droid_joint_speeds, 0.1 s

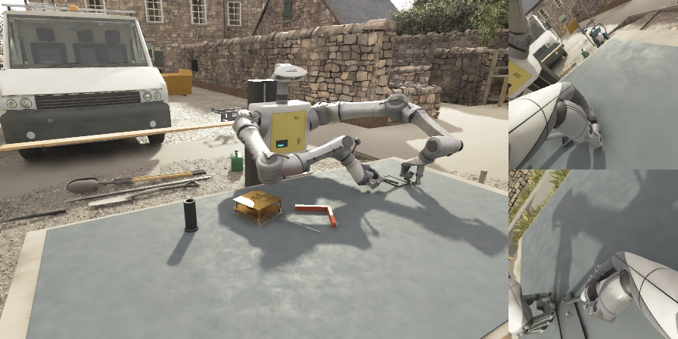R joints 69 26 -58 105 -136 67 -25, 567 183 43, 12 92 -37, 70 -34 -63, 19, tips 15 28 133, 27 64 136, 7 63 135, -11 47 60. L joints 93 54 -115 58 -52 104 8, 611 353 5, 0 0 -100, 100 -5 0, 1, tips 18 -38 123, 19 -64 124, 7 -47 80, -11 -44 71. Torso joints 505. Base. Camera 1468 -893 549, -84 43 -33, 46 89 -1

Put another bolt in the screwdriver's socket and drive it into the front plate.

[-0.01, -0.01, -0.01, -0.03, -0.01, -0.02, -0.01, 0.96, 0.000, 0.000, 0.000, 0.000, 0.000, 0.000, 0.000, 0.000, 0.000, 0.000, 0.000, 0.000, 0.00, 0.00, 0.00, 0.00, 0.00, 0.00, 0.00, 0.99, 0.000, 0.000, 0.000, 0.000, 0.000, 0.000, 0.000, 0.000, 0.000, 0.000, 0.000, 0.000, 0.000, 0.000, 0.000, 0.00]
